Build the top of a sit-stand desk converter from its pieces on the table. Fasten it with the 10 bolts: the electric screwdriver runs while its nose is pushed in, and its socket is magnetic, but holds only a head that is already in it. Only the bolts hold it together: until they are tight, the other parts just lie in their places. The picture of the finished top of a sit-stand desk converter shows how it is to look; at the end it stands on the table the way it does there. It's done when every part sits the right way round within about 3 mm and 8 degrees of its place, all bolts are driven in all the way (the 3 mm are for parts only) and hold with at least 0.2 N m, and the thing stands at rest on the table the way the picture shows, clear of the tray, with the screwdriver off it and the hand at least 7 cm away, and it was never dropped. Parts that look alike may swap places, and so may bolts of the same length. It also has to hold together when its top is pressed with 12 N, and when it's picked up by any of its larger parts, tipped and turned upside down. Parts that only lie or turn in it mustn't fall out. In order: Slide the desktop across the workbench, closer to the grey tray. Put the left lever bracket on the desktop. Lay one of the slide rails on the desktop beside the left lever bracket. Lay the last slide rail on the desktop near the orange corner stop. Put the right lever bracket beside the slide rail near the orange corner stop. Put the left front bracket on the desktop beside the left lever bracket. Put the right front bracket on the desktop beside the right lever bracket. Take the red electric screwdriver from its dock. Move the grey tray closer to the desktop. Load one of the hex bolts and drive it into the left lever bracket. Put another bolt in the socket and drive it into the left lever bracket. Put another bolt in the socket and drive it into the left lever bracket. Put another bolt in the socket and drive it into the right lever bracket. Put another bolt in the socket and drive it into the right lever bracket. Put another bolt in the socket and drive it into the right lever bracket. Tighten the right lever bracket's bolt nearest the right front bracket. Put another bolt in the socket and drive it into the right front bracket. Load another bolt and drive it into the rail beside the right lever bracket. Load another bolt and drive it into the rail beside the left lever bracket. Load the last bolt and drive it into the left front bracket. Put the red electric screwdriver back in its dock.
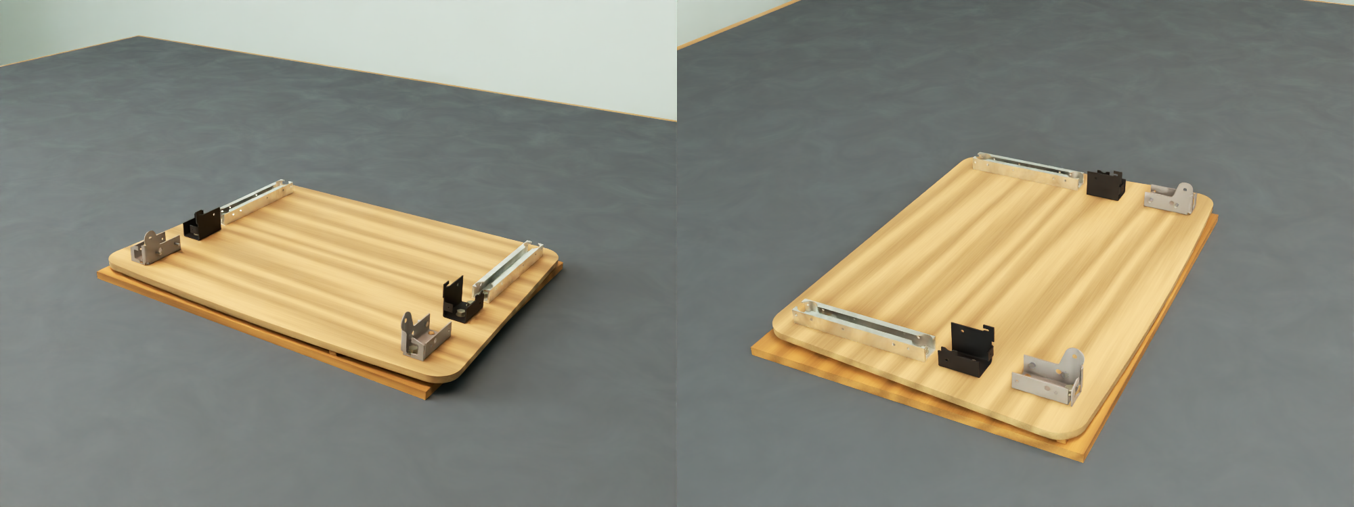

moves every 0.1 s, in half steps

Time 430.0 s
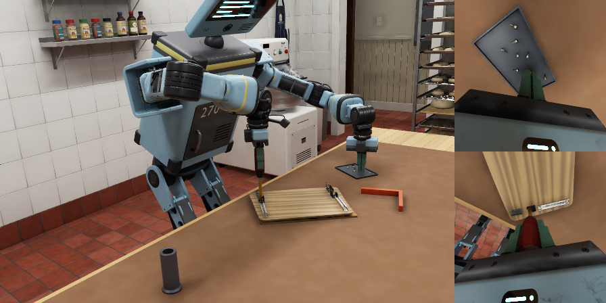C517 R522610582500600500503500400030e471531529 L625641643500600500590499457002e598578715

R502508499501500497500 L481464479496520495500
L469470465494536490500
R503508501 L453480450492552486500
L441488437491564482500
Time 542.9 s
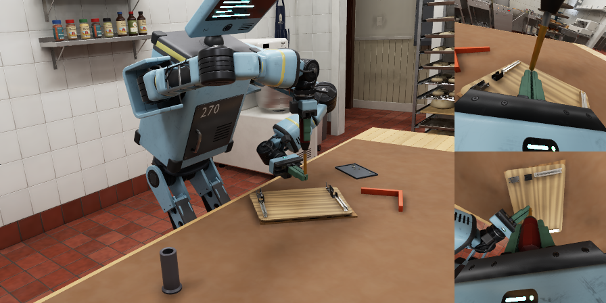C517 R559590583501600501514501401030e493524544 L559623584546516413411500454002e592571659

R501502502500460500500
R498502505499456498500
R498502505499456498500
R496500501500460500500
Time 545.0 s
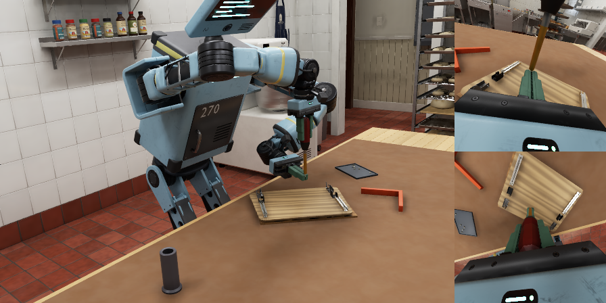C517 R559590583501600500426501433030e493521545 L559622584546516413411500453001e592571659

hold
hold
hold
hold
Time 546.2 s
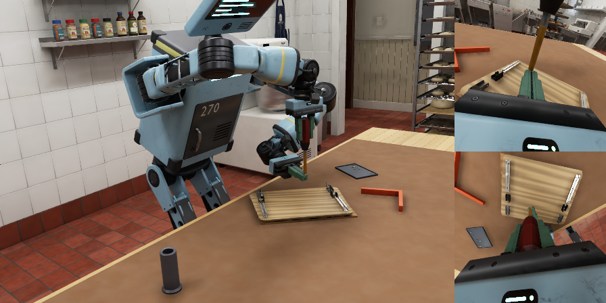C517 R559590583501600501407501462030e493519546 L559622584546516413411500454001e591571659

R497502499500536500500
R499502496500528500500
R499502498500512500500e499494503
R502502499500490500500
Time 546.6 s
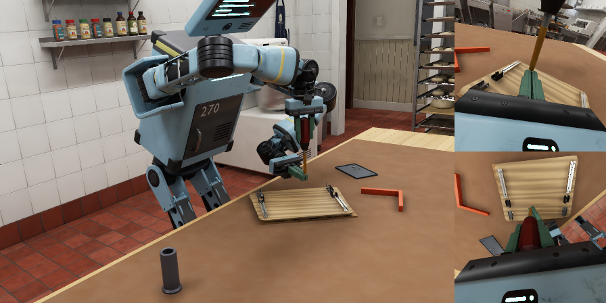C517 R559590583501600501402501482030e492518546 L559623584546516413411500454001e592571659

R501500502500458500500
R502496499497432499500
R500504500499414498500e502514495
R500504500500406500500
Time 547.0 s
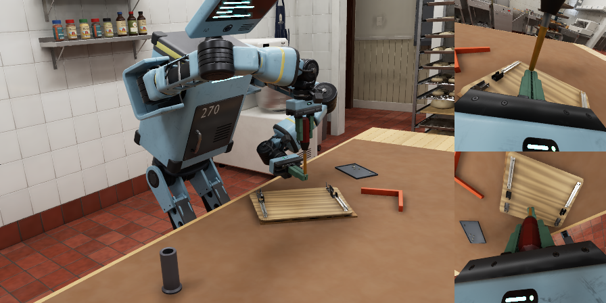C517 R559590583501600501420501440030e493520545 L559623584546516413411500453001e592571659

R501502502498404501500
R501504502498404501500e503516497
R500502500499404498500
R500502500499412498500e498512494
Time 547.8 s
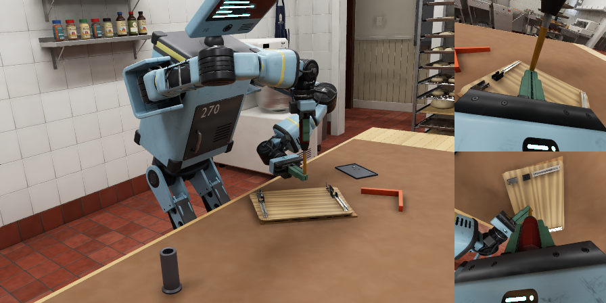C517 R559590584501600500503500400030e493525544 L559622584546516413411500453001e592571659

hold
hold
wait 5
R502502499502494499500
R503502497502484499500
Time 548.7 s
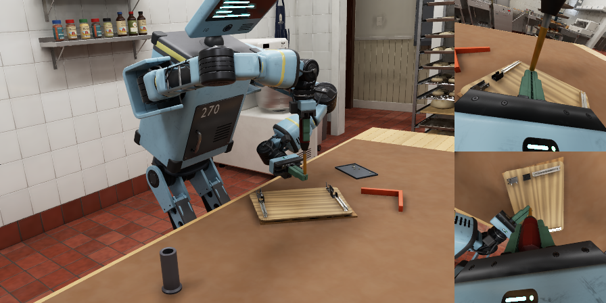C517 R559590583500600500507500400030e493525544 L559622584546516413412500453001e592571659

R504502499502472499500
R503500501499462498500
R500500504499456498500e500502500
R498500505501456497500
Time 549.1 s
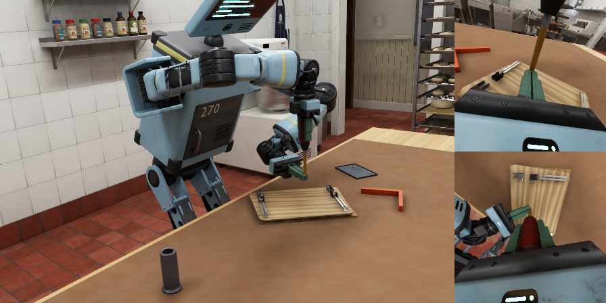C517 R559590584500600500536499407030e493526544 L559622584546516413412500453001e592571659

R497500503502460499500
R498502501502466499500
R500500500502478499500
R500500500502494499500
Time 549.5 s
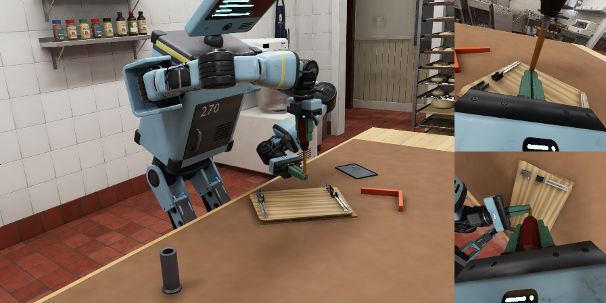C517 R559590584501600500555499416030e493527543 L559622584546516413411500453002e591571659

R501500502502518499500
R503500501502550499500e501490504
R503500501502574499500
R500498500502586499500
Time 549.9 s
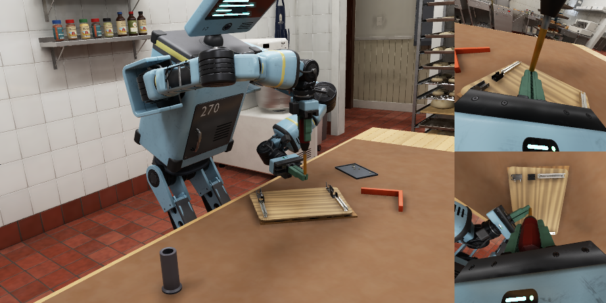C517 R559590584501600500516500401030e493525544 L559622584546516413411500453002e591571659

R500498500502594499500e499486503
R500498500502596499500
R500498500502594499500e499486503
R500498500502596499500
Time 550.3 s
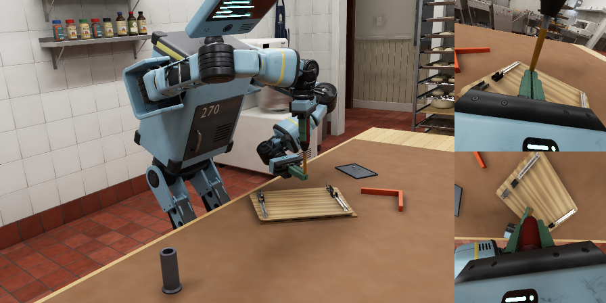C517 R559590583501600500454500411030e493522545 L559622584546515413411500454002e592571659

R500500500502578499500
R502496499502538499500e499488503
R501500502502510499500
R501500502
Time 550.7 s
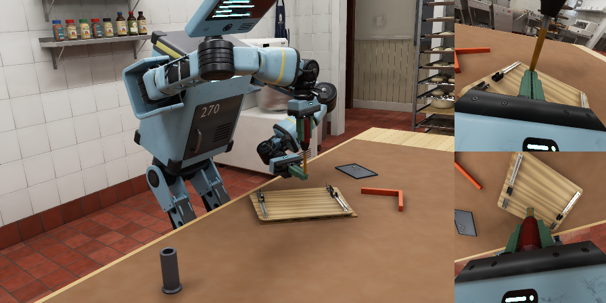C517 R559590583500600500425501433030e493520545 L559622584546515413412500453001e592571659

hold
L500498500
hold
hold
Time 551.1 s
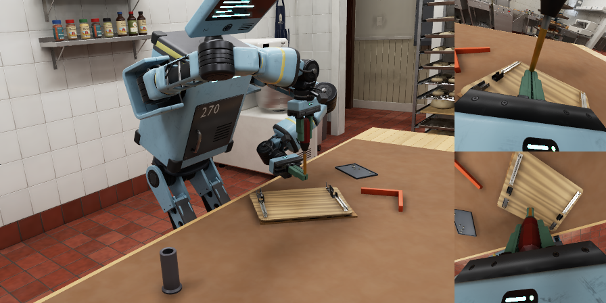C517 R559590583500600501426501433030e493521545 L559622584546516413411500453001e592571659

hold
hold
hold
L500500500500500500514
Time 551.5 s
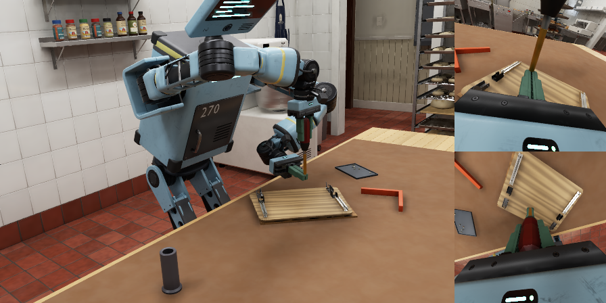C517 R559590583500600501426501433030e493521545 L559622584546516413411500453001e592571659

L500500500500500500512
hold
hold
R500496500
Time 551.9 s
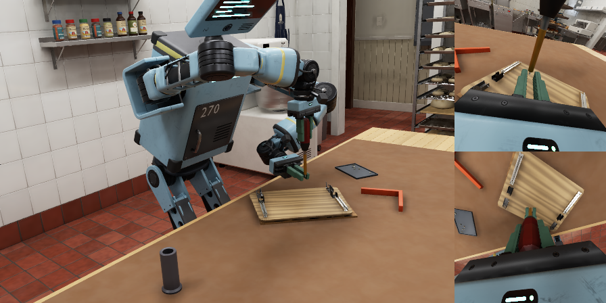C517 R559590583501600501426501433030e493521545 L559622584546516413411500453013e592571659

R500490500
R500484500
R500478500
R500476500
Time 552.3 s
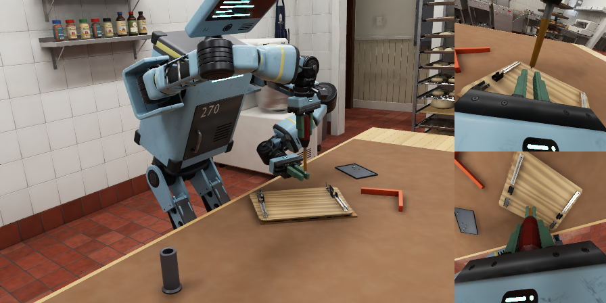C517 R559587583501600501426501433030e492520545 L559622584546516413411500453013e592571659

R500480500
R500488500
R500494500
hold
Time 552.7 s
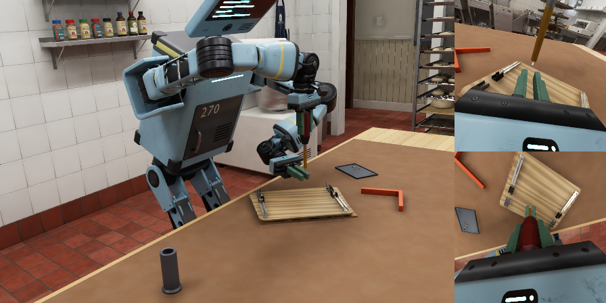C517 R559585583501600501426501433030e492518546 L559622584546516413412500453013e592571659

hold
hold
hold
hold
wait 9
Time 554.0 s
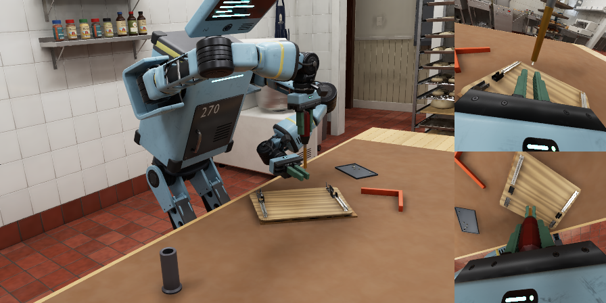C517 R559585583501600501426501433030e492518546 L559622584546516413412500453013e592571659

hold
hold
hold
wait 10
R503500501500496500500 L497500503
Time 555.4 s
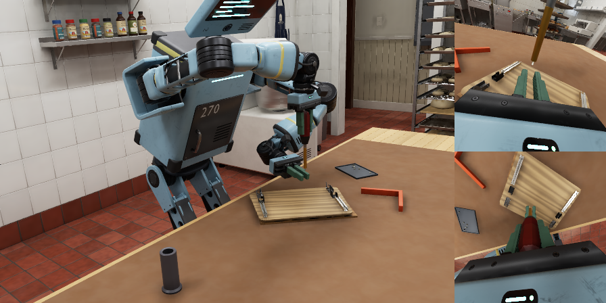C517 R559585583501600501426501433030e492518546 L559622584546516413411500453013e592571659

R513504501500486500500 L493500509e501510508
R529514502500470500500 L492500518500500504500e505522524
R546524502497450499500 L496500529496498512500e510530543
R563530502497434499500 L504504537493494526500e514536565
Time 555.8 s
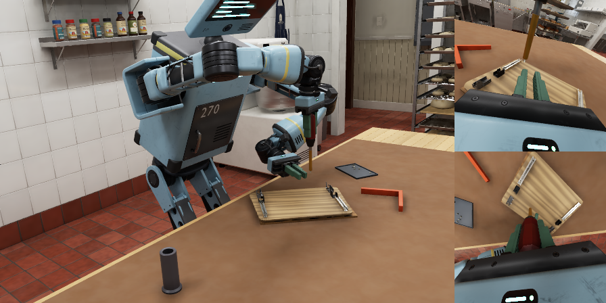C517 R565588584501600501443501418030e497523548 L558622588546517413412496453013e593575665

R574534502499424498500 L514506542489490545500
R571538501500426500500 L527508541487484561500
R558538499497440499500 L536508538485480572500
R540532499499458498500 L540510536483476579500
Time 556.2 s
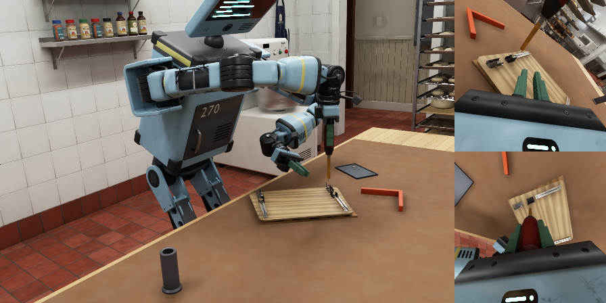C517 R580596584501600501492501400030e507533558 L563624596546529416429455446013e597579682

R522524500499476498500e516514520 L542508537483472579500
R508514499500490500500 L543508539485468579500
R502506499 L543510539485466577500
R500504500500500500500 L544510537486462574500e508486570
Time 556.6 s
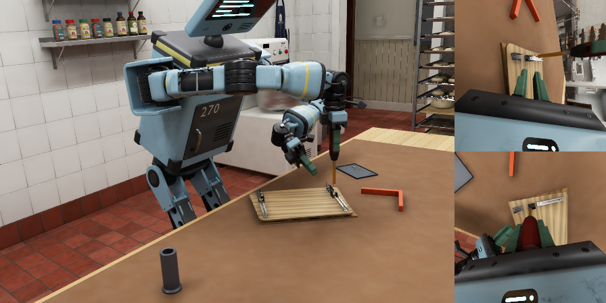C517 R583600584501600501504501400030e509535560 L572626605542546422483420443013e600578701

L546508536488458573500
L544508537489454571500
L544510537490452568500
R498498501 L542510537490450568500
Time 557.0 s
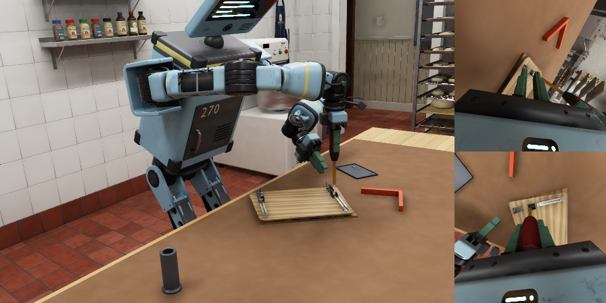C517 R583600584501600501504501400030e509535560 L582628613537562431546423456013e600575715

L542510537491446566500e499478543
L545510538494442562500
L544508537495440560500
L540510538494438558500
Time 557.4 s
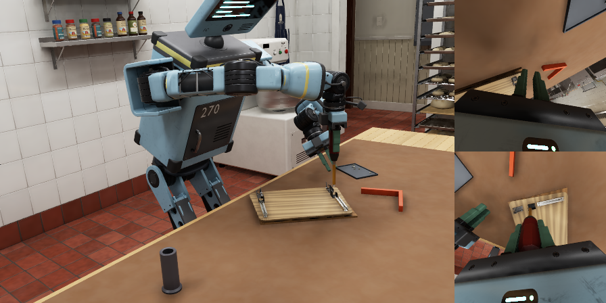C517 R583601584501600501504501400030e509535560 L592630621531575442589456491013e599571723

L541510540496436555500
L541508540499434554500
L540508538500432551500e501482513
L540506536501430547500
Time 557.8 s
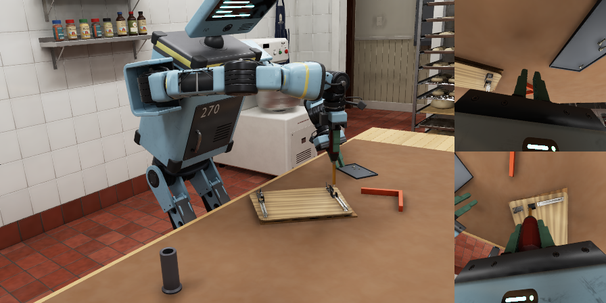C517 R583600584501600501504501400030e509535560 L601632630524586455592495539013e599567728

L542506537502426544500
L541508540505426541500
L539506541506426538500
L542506542509422535500
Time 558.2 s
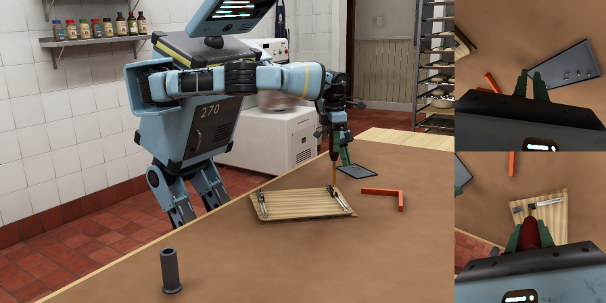C517 R583600584501600501504501400030e509535560 L610633638516594469553518583013e598566730

L543506539510422531500e504494494
L542506537511420528500
L542506537514420525500
L540506538515420522500
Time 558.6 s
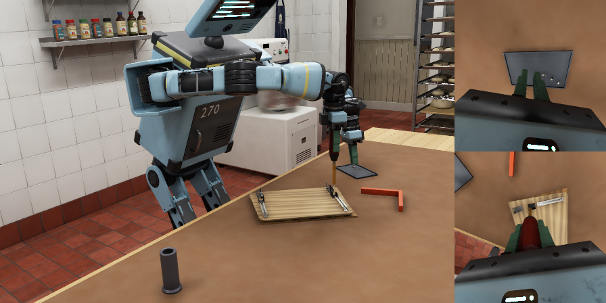C517 R583600584501600501504501400030e509536560 L620635647508599486491515598013e599566729

L538506537515424518500
L531508531513434512500
L523510521510452509500
L515512516508470505500e503498490
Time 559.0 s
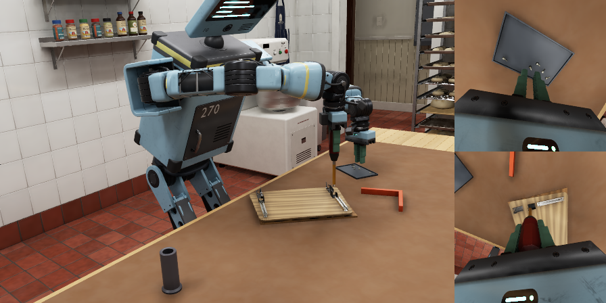C517 R583600584501600501504501400030e509535560 L626636653502600497447504585013e600567726

L508510510504486500500
L503506503500496500500
hold
L500500500500500500500
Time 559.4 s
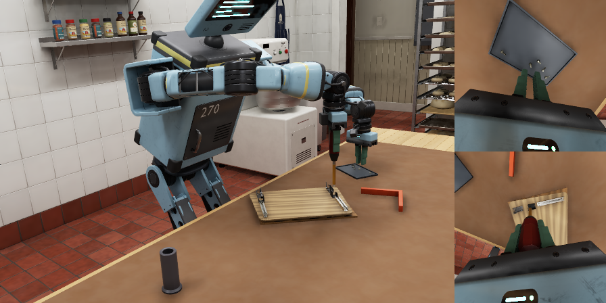C517 R583601584501600501504501400030e509535560 L628638655500600499439500579013e600567725

hold
hold
hold
hold
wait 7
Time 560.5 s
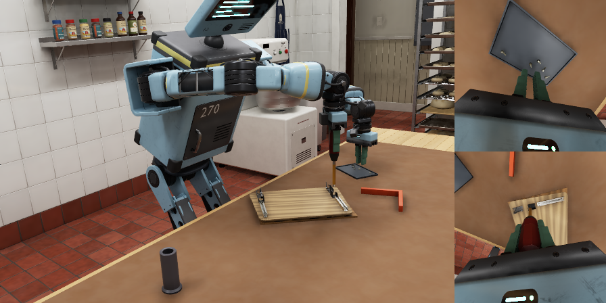C517 R583600584501600501504501400030e509535560 L628638655500600499439500579013e600567725

hold
hold
hold
hold
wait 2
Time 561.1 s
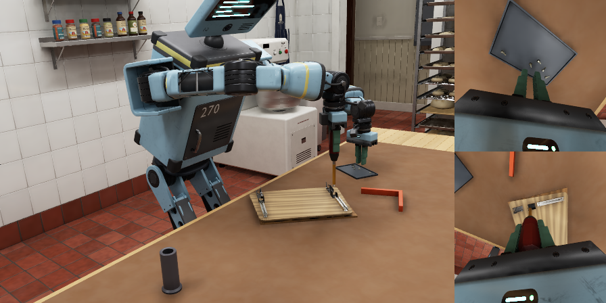C517 R583600584501600501504501400030e509535560 L628638655500600499439500579013e600567725

hold
hold
hold
hold
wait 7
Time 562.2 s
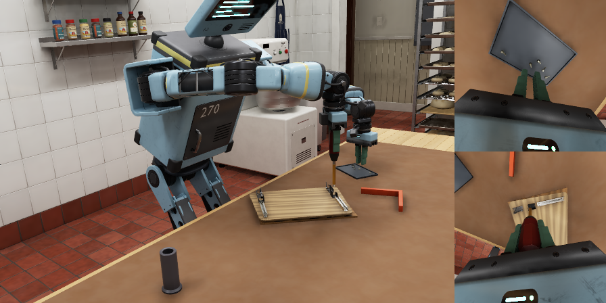C517 R583600584501600501504501400030e509535560 L628638655500600499439500579013e600567725

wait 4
L499500498
L497502497500498500500
L497508497500496500500
L496514495500494500500
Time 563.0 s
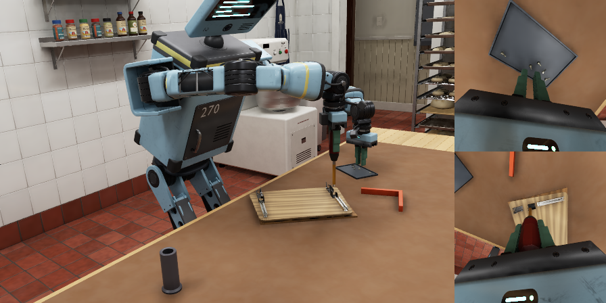C517 R583600584501600501504501400030e509535560 L628639654500600499437500578013e600567725

L495516493500494500500
L496518495500496500500
L497516499
L498512501500498500500
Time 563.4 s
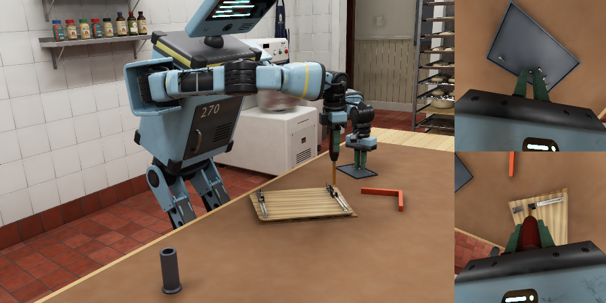C517 R583600584501600501504501400030e509535560 L627643653500600500435500576013e600569723

L500506500
hold
hold
L500504500500500500487
hold
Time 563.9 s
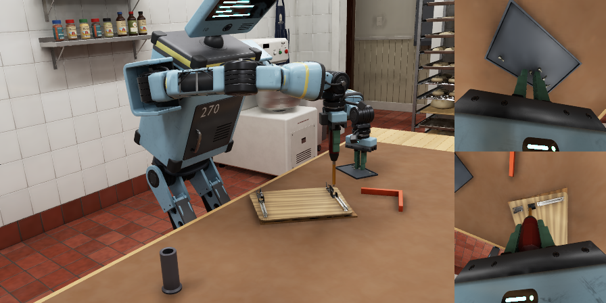C517 R583600584501600501504501400030e509535560 L627643653500600500434500575012e600569723

hold
hold
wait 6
L500500500
L499496498
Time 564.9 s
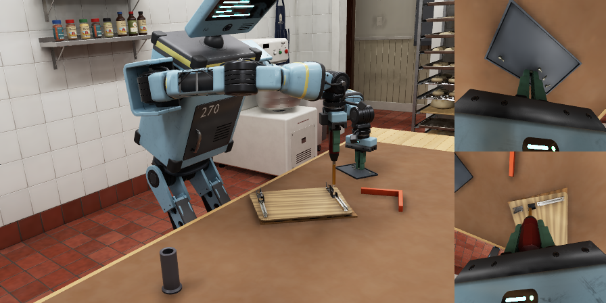C517 R583601584501600501504501400030e509535560 L627643653500600500434500575006e600569723

L499490492
L499488485
L499496481
L500506483
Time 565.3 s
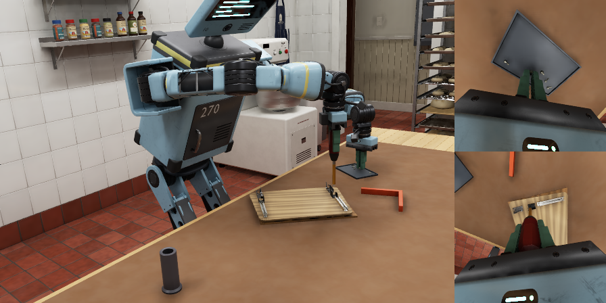C517 R583600584501600501504501400030e509535560 L627642650500600499434500576006e600570721

L500510489
L499510496499500498500
L498506501
hold
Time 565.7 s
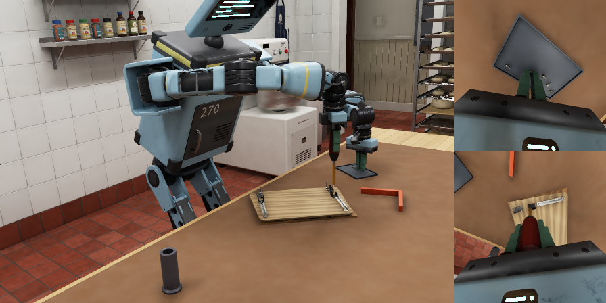C517 R583600584501600501504501400030e509535560 L626643649501600499434501576006e600571720

hold
hold
L501504502500500500515
L500504500500500500505
hold
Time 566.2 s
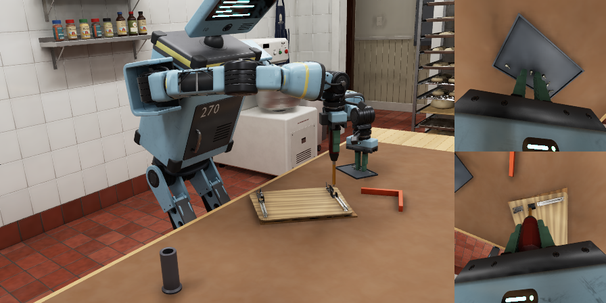C517 R583600584501600501504501400030e509535560 L626643649501600499434501575012e600571720

L500500500
L504498499500500500500
L502492499500490500500
L501484502500478500500
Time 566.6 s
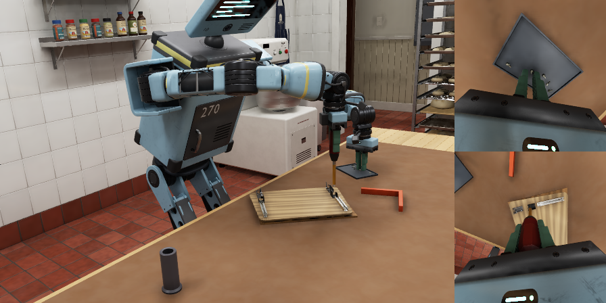C517 R583601584501600501504501400030e509535560 L627642649500600500430501572011e600571720

L500480506500464500500
L500480506500452500503
L500484506500454500500
L500490504500466500495
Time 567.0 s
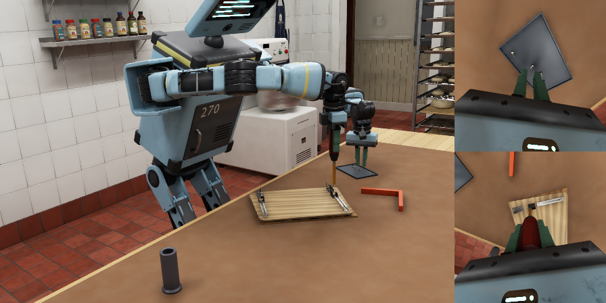C517 R583600584501600501504501400030e509535560 L627638650501600500411501546014e600570722

L499494503500480500500
L501498502
hold
L500500500
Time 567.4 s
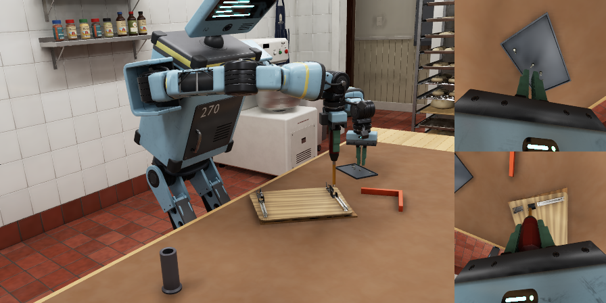C517 R583600584501600501504501400030e509535560 L627638651501600500409501541007e600570722

hold
hold
hold
hold
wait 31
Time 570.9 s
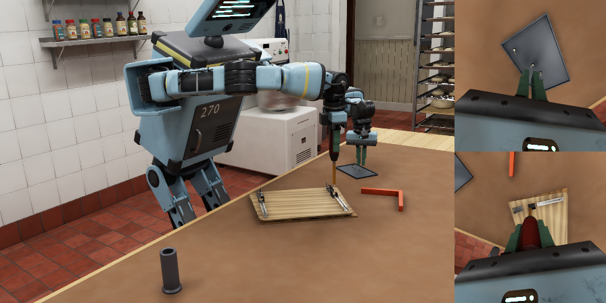C517 R583600584501600501504501400030e509535560 L627638651501600500409501541007e600570722

hold
L498500501
L494500500
L488500502500500500505
L480498503e501492508
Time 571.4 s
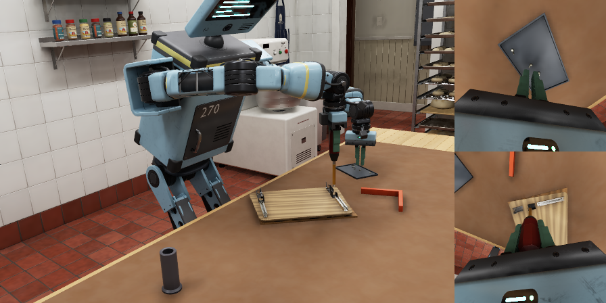C517 R583600584501600501504501400030e509535560 L625638651501600500409501541012e600570723

L478500504
L479504502
L484512502
L490516502
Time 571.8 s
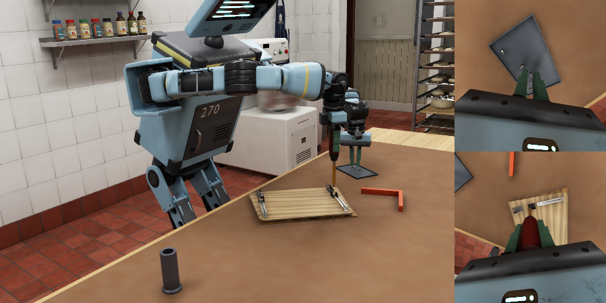C517 R583600584501600501504501400030e509535560 L621639651501600500409501541012e600569724

L496514500500500500503
L499514498
L500510500500500500495
L501506502
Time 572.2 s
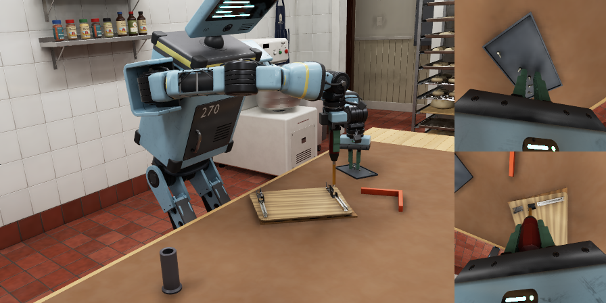C517 R583600584501600501504501400030e509535560 L621642651501600500409501541014e599570724

L501504502
hold
hold
L500500500500500500490
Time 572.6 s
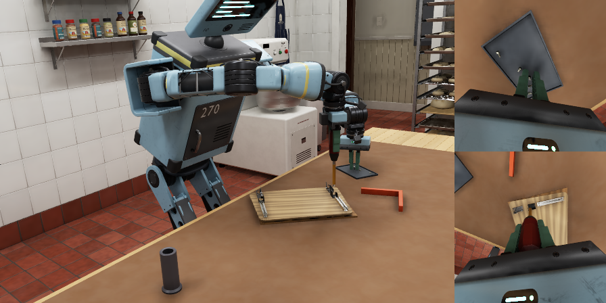C517 R583600584501600501504501400030e509535560 L621642652501600500409501541010e599571724

hold
hold
hold
hold
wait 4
